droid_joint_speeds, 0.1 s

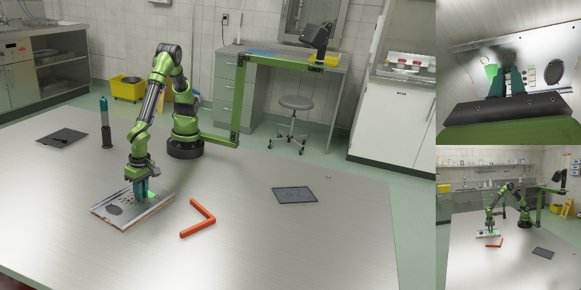R joints -7 33 -1 106 -12 48 95, 413 45 30, -1 0 -100, 98 -21 -1, 16. Camera 1200 601 703, -84 -31 -44, -38 92 7

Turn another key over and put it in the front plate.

[0.01, 0.05, 0.00, -0.03, 0.01, -0.02, -0.01, 0.87]
